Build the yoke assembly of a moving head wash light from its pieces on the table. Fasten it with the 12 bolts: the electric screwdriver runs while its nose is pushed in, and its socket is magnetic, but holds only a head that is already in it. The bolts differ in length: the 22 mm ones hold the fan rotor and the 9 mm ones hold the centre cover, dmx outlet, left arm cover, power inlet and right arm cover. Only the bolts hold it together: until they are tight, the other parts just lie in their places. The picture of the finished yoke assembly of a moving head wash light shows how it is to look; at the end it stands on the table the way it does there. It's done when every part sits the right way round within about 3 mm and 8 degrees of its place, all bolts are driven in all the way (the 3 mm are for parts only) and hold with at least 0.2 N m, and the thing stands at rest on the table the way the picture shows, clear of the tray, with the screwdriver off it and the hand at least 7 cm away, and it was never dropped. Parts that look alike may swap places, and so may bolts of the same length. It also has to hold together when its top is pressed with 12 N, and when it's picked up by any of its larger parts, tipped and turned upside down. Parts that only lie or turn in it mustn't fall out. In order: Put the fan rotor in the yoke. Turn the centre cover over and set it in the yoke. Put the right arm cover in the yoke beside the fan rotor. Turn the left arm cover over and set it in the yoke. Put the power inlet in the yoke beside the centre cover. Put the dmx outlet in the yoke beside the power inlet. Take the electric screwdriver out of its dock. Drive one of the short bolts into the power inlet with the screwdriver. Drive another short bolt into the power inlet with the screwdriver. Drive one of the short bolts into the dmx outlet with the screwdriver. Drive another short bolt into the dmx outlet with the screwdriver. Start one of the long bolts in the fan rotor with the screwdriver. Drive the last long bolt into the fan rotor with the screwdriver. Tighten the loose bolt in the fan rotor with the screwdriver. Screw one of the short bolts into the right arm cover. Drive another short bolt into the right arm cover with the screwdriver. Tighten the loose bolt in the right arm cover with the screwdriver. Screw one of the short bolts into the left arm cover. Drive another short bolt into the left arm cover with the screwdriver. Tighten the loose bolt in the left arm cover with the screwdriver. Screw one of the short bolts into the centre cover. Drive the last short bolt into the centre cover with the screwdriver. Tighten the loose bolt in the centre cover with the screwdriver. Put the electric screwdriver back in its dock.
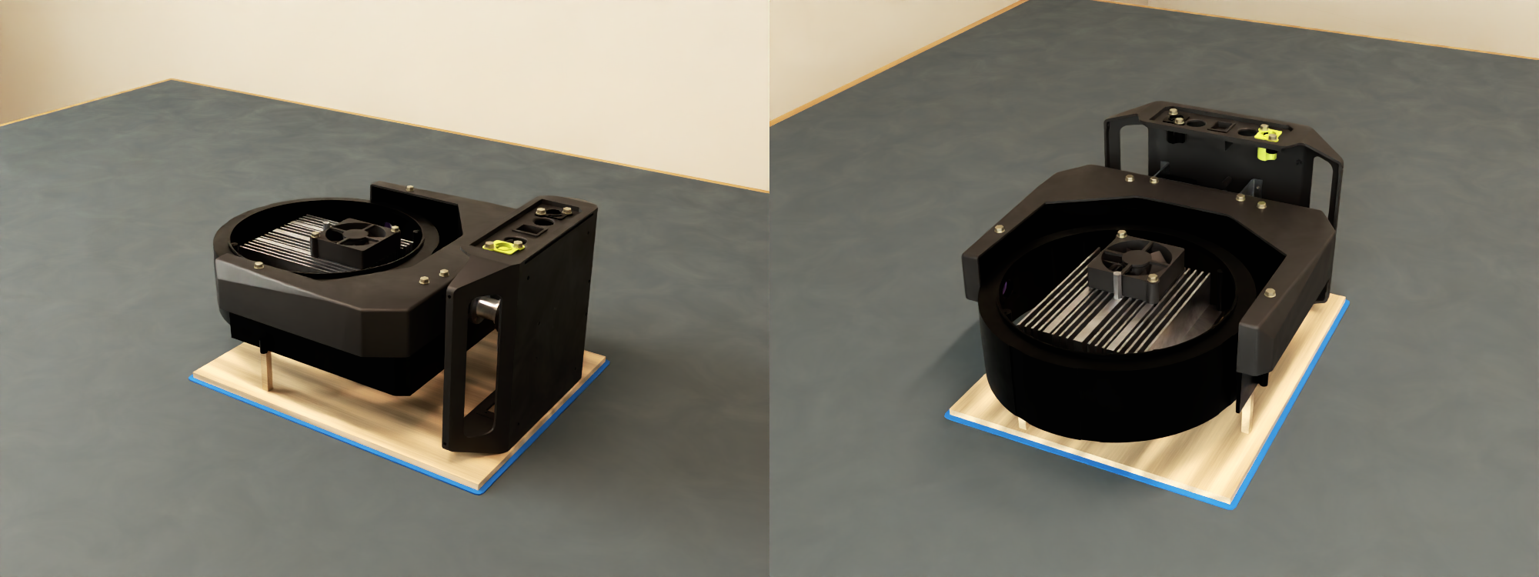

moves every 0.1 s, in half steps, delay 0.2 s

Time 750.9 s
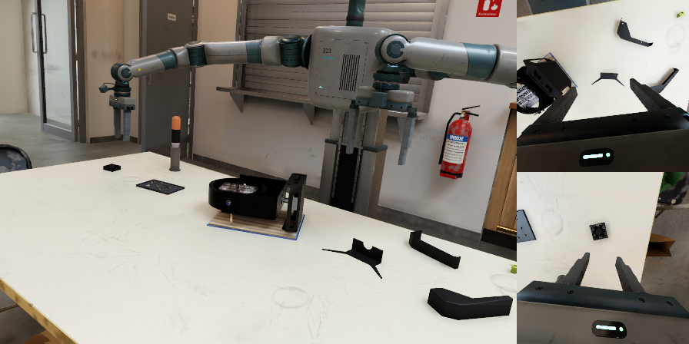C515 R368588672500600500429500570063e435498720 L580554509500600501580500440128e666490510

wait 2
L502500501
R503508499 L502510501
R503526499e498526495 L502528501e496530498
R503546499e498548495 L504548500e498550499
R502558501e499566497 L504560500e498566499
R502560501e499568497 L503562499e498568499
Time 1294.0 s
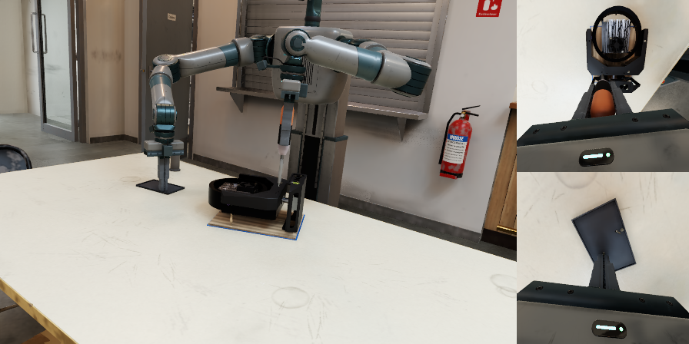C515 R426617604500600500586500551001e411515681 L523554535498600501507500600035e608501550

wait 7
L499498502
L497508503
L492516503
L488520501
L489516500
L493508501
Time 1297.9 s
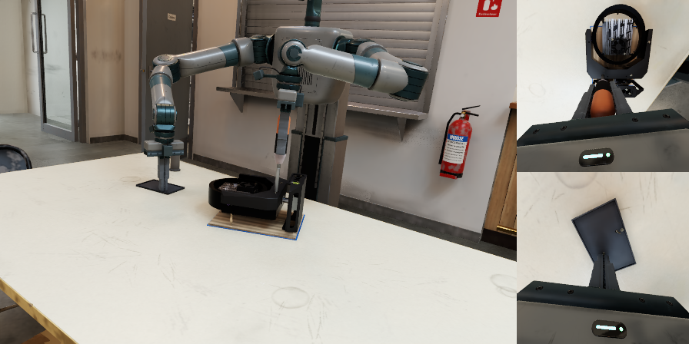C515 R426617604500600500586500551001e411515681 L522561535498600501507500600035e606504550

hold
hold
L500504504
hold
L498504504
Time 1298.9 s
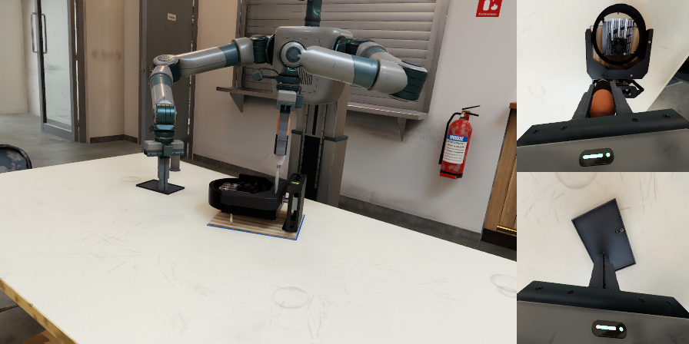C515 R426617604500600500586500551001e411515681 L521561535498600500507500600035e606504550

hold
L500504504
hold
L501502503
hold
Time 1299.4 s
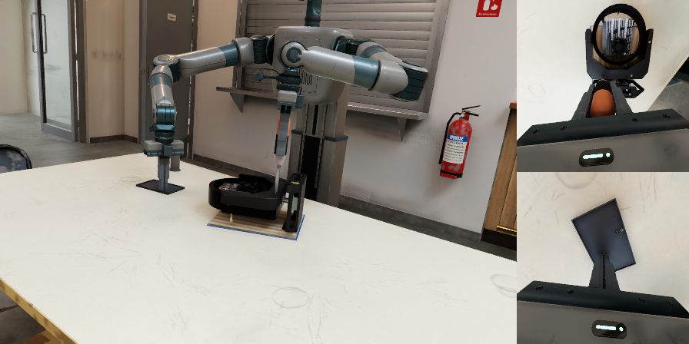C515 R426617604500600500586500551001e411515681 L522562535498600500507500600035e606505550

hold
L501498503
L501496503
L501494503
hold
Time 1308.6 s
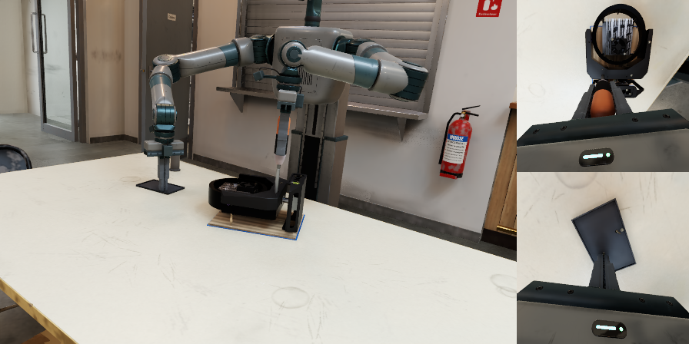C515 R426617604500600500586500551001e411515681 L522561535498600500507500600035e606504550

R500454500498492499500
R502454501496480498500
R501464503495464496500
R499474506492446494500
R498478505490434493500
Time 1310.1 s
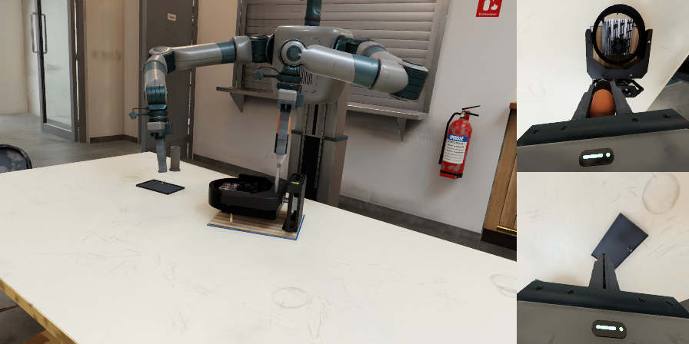C515 R425601605515598487498513599001e404507693 L522560535498600501507500600035e606503550

R500476504475426502500 L440466541509500513500
R501474503475426502500 L415476560514500517500
R498474504474426504500 L399482577517500521500
R498472504472426505500 L391486589518500524500
R499472506472428505500 L388488592519500526500
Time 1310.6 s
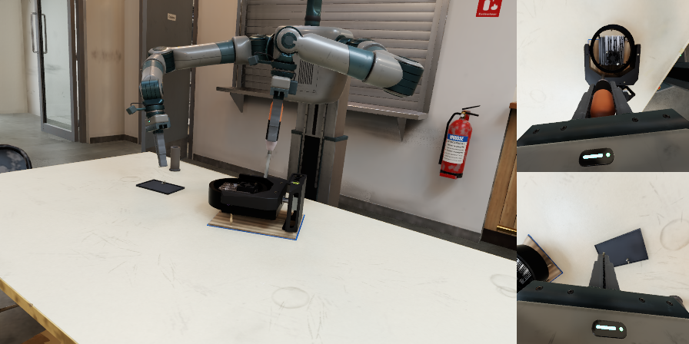C515 R425595605523595481443529576001e402507700 L511552542491599507507494600035e598502549

R504474506471428506500 L388490592519500526500
R504474506470428508500 L386488591521500527500
R502474505468428507500 L384488590519500526500
R500472504467430509500e496502518 L382486591521500527500
R500474504465430508500 L381488593519500526500
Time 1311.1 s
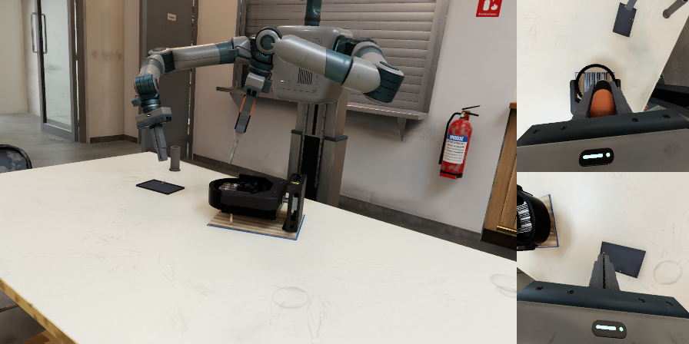C515 R425591606530592476414537535001e401508705 L489550559475595519509483598035e588507551

R500472504465432510500 L382488591521500527500
R500472504464432512500 L385488588519500526500
R500472504463432514500 L392490583519500526500
R501472507461432513500 L402494576516500523500
R502472505461436513500 L418504564513500519500
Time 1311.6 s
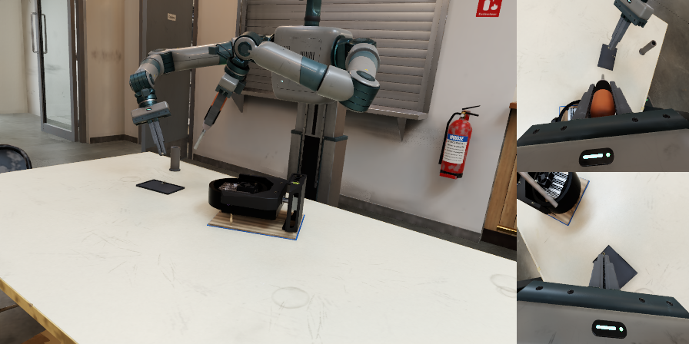C515 R424585606538587470408530474001e400509711 L462548580457584534514470594035e571517556

R503474503464440512500 L437514552509500513500
R504478502468448512500 L457520536505498509500
R504480502472456509500 L474520523
R504486502479466508500 L488514512
R505490502484476506500 L497506507
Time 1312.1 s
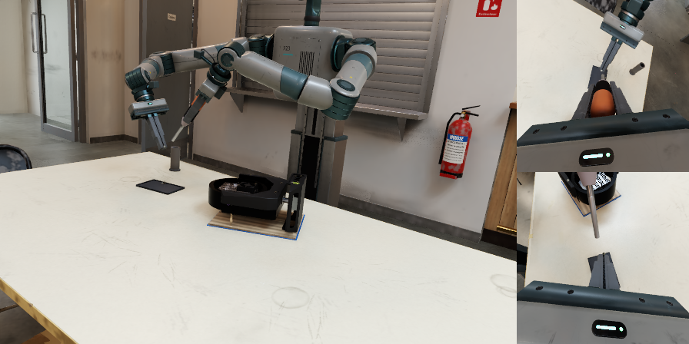C515 R424580607544583465428510431001e400511715 L446551592449576540517464592035e562523561

R505494502491486505500
R504494502
hold
hold
hold
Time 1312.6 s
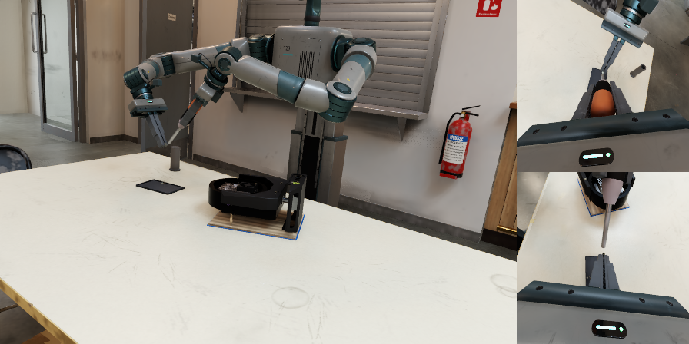C515 R424578607546581464438501421001e400512716 L445553593448576540517464592035e562524562

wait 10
L502496501
L498500499503502503500
L494502499504502506500
L492504499506502507500
L493502501
L497498501503500503500
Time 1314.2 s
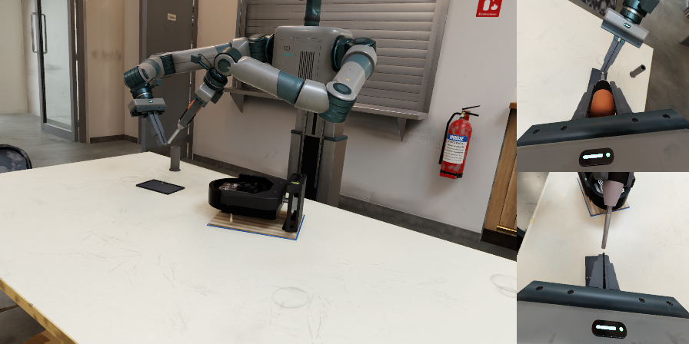C515 R424578607546581464438501421001e400512716 L444553593447574541519463591035e562525562

R504496502
hold
hold
hold
hold
hold
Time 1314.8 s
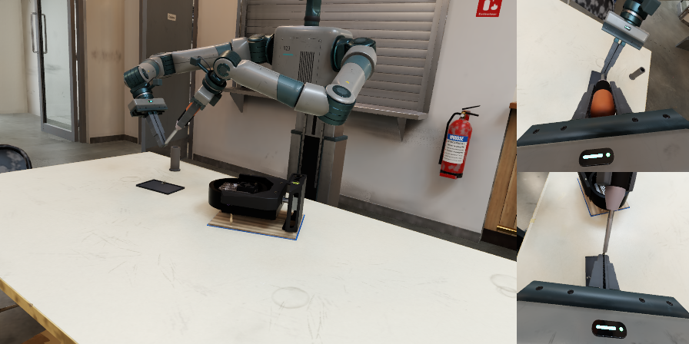C515 R424578607546581464438501421001e400512716 L443554593446573542520462590035e562526563

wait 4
L503496503
hold
L502498505
L502498505
L502500505
L502498505
L502498505
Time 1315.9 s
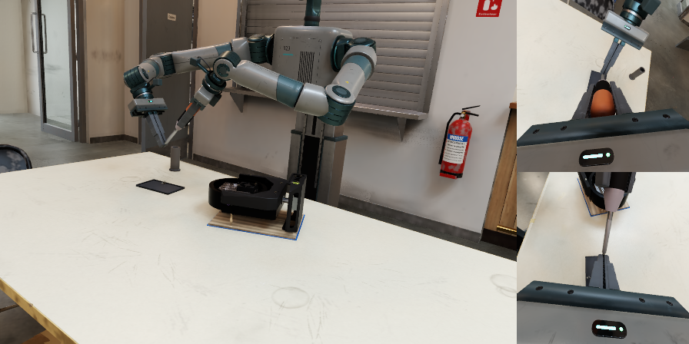C515 R424578607546581464438501421001e400512716 L442554594446573542520462590035e561526563

L500498504
hold
L500498500
L502498501
L504498500499504502500
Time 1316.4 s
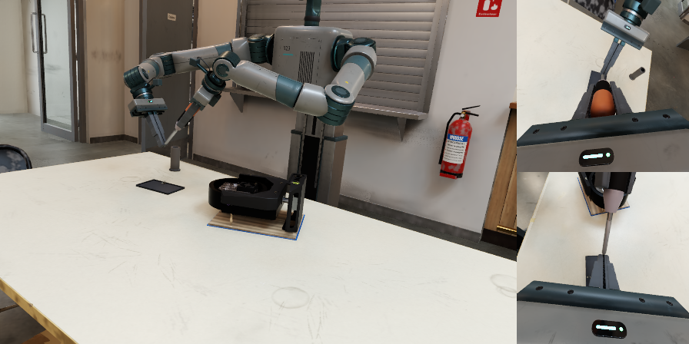C515 R424578608546581465438501421001e400512716 L442554594446573542519462590035e561526563

L504498502492510507500
L503498503484524515500
L503498503471542524500
L502498501459558532500
L502496501449572540500
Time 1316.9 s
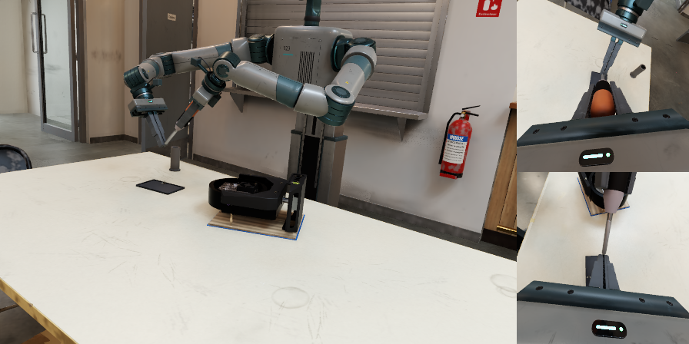C515 R424578608546581464438501421001e400512716 L442555594446573543532471590035e561527563

L503496499442582546500
L503496499438586549500
L504496502438586549500
L504496502442582546500
L504496502448572542500
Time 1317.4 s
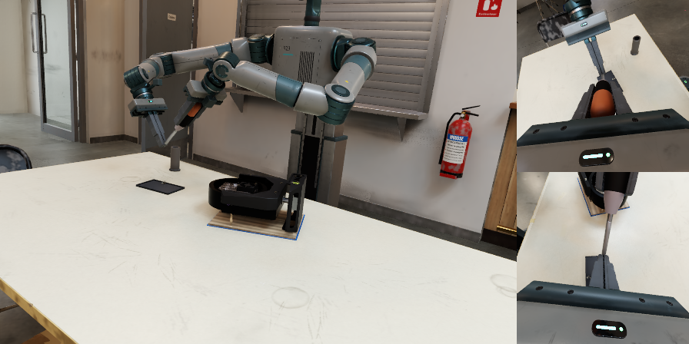C515 R424578607546581464438501421001e400512716 L442555594446573543578522559035e561526563

L502496501458560534500
L501496503470544523500
L501496503483526514500
hold
hold
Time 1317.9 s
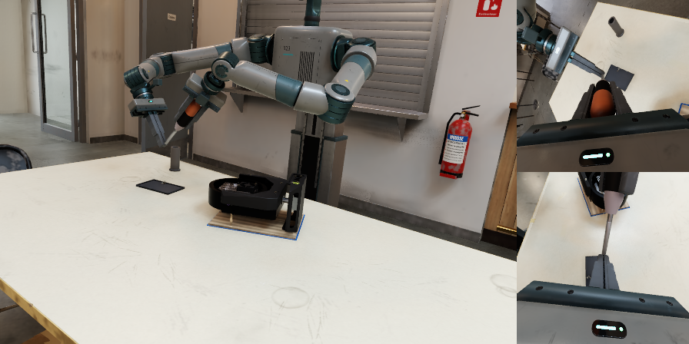C515 R424578608546581464438501421001e400512716 L442555594447573543584553513035e561525563

L504496502500500500500
hold
hold
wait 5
R502498501500498500514
R502498501500498500509
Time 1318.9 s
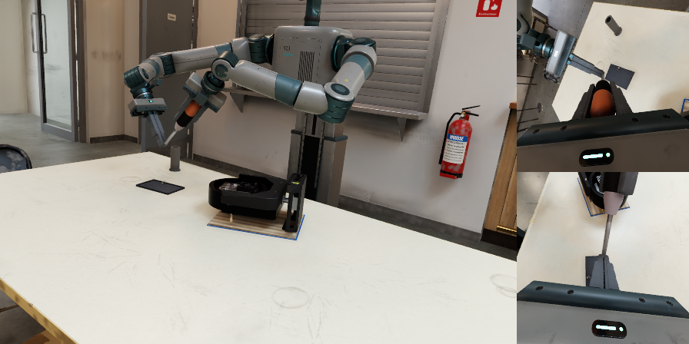C515 R424578608546581464438501421000e400512716 L442555594447573543584554512035e561525563

hold
L504496500
hold
R501494503
R498490504
R498486505
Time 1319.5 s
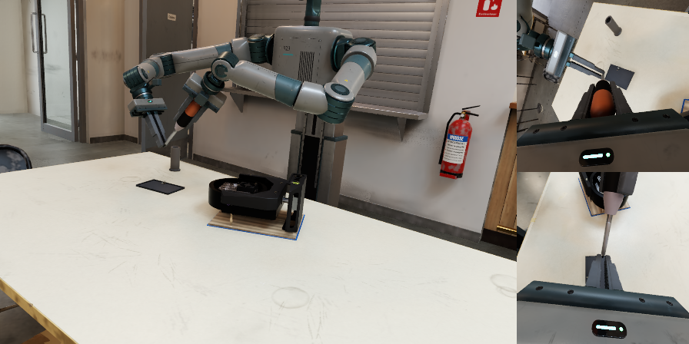C515 R424578608547581465439501421009e400512716 L442555594447573543584553512035e561525563

R498486505
hold
hold
hold
hold
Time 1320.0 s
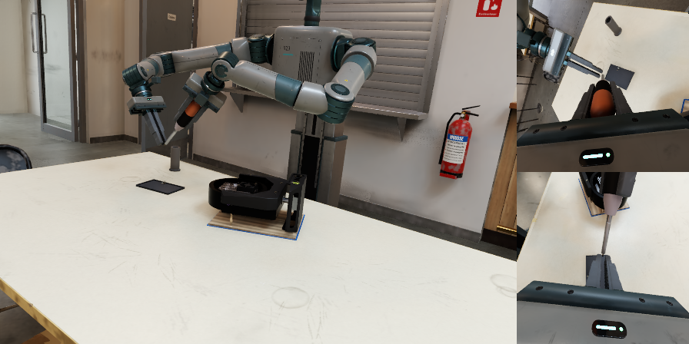C515 R423576608547581465439501421009e399511717 L442555594447573543584553512035e561525563

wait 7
R505504504503500503500 L509488495
R504516511505500509500 L516480490500498500500
R503538521511500518500 L528472473502490490500
R501560531519500526500e499492482 L541470457505480480500
R498586543527500537500 L558472436509466467500
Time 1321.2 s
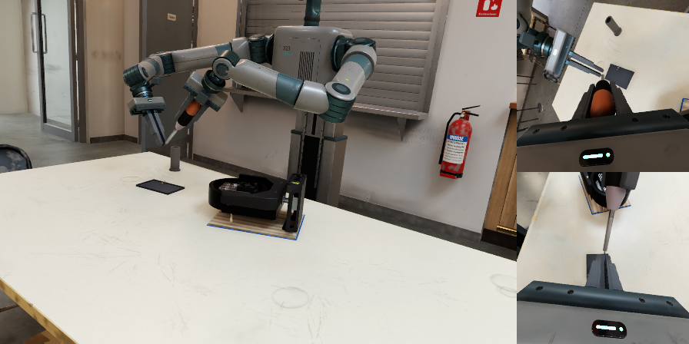C515 R423579610543584467439500421009e399511717 L443553592447574542584553513035e562523562

R496602548533500544500 L570476420510454458500
R495604550534500546500 L581484405508444453500
R494598548531500543500 L588492397506438452500
R494580541527500537500 L591498396504436452500
R494566537523500532500 L590500398504436453500
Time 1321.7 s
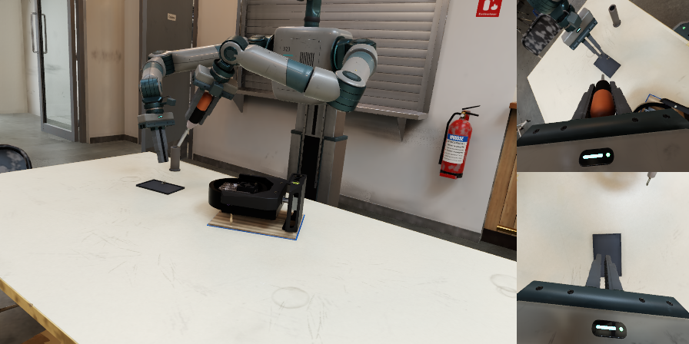C515 R423600619517598487439500421009e400511709 L457549575458585532586525544035e568513556

R497546527518500524500 L590498398502434457500
R498532519512498517500 L591498396499434460500
R500516511507498510500 L593500397496432461500
L591504401493432462500
R503500503501500503500 L585508405492434464500
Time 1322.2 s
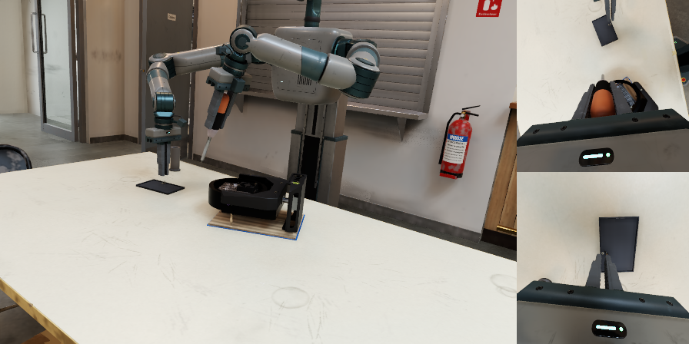C515 R421610624501600499439500420009e402514703 L476550553476596517559501580035e575503552

L575510411490438469500
R502498501 L565510420490444474500
L555510433489454480500
L540508450491466485500
L527506469494476489500
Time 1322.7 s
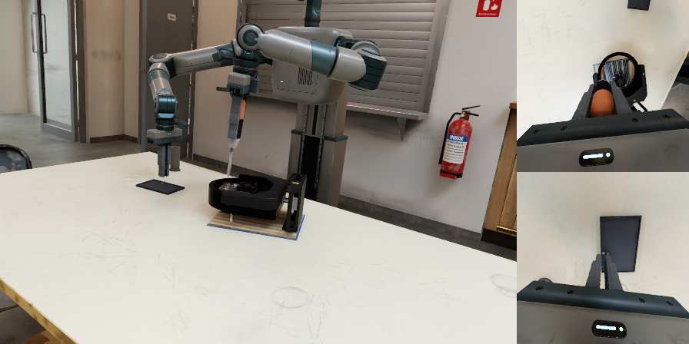C515 R422610624500600500439500420009e402514702 L491553535494600505518497598035e577499551

L515500482494486493500
hold
hold
hold
hold
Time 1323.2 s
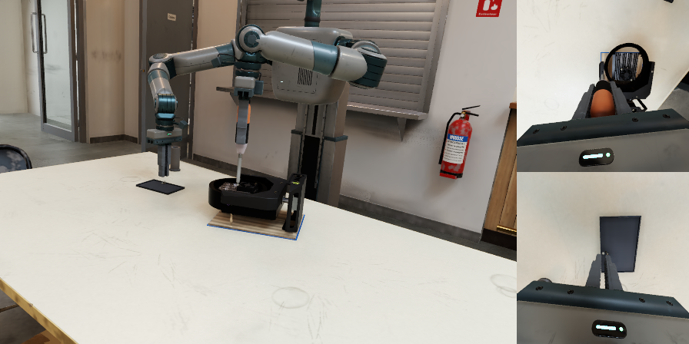C515 R422610624500600500439500420009e402514702 L494554530499600501507499600035e577498551

hold
hold
hold
hold
hold
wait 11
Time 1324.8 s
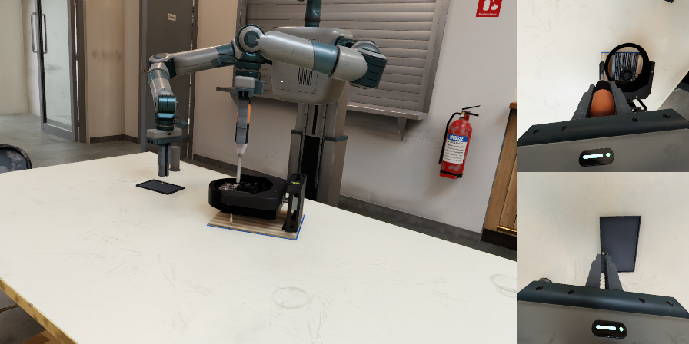C515 R422610624500600500439500420009e402514702 L494554530499600501508499600035e577498551

hold
hold
hold
hold
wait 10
R504500500
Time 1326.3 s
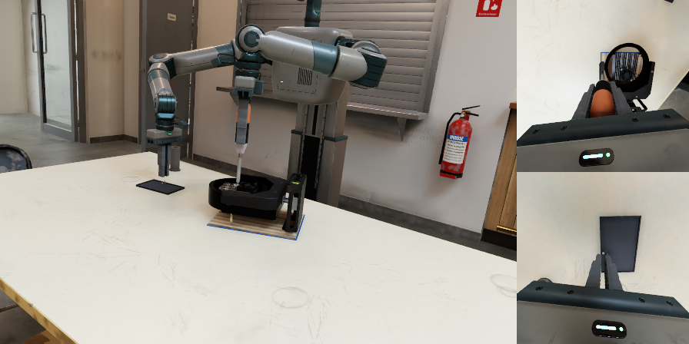C515 R422610624500600500439500420009e402514702 L494554530499600501508499600035e577498551

R509504495
R513510491
R514514489
R513516491
R511512494
R508510497
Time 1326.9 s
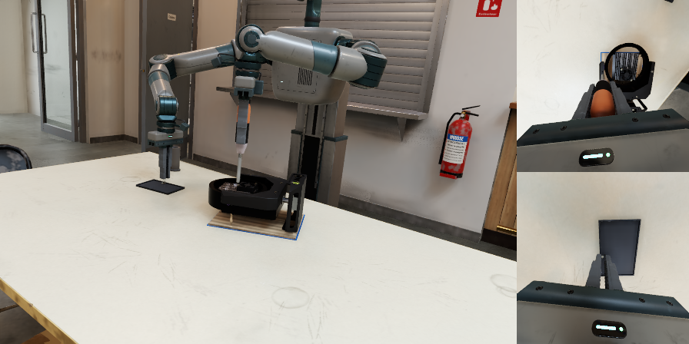C515 R423613622500600500439500420009e404515700 L494554530499600501508499600035e577498551

R504506500
R502506501
R502506501
hold
hold
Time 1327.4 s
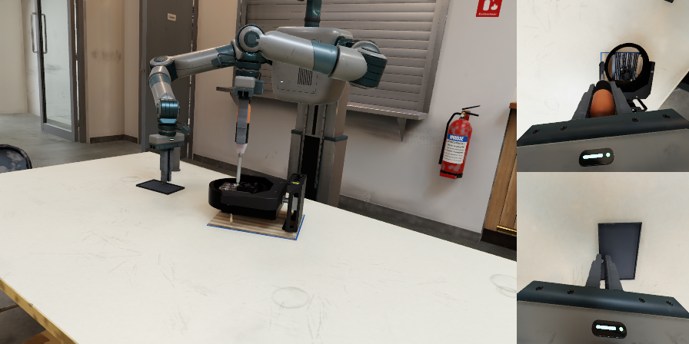C515 R424615622500600500439500420009e404517699 L494554530499600501508500600035e577498551

hold
R501498503500500500491
hold
hold
hold
hold
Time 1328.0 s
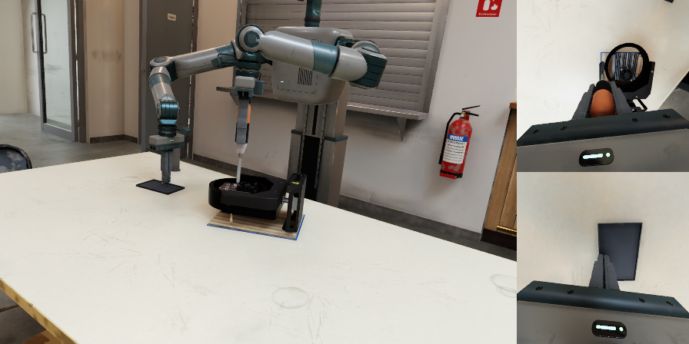C515 R424615622500600500439500420001e404517699 L494554530499600501508499600035e577498551

hold
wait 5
R502494501
R502486501
R502480501497500497500
R503480499493500490500
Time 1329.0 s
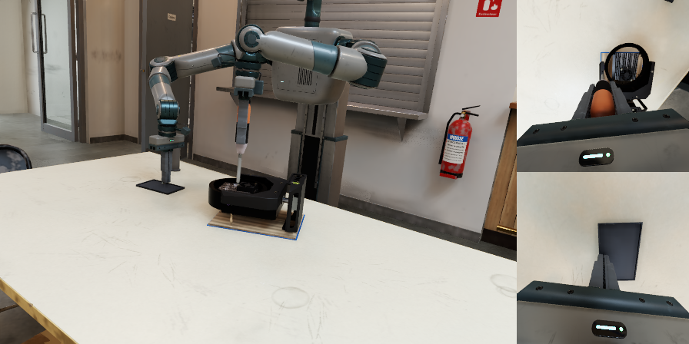C515 R424615622500600500439500420001e404517699 L494554530499600501508499600035e577498551

R502484495488500483500
R506490487480500471500
R506494483473500463500
R505494478465502456500
R506494476462502452500
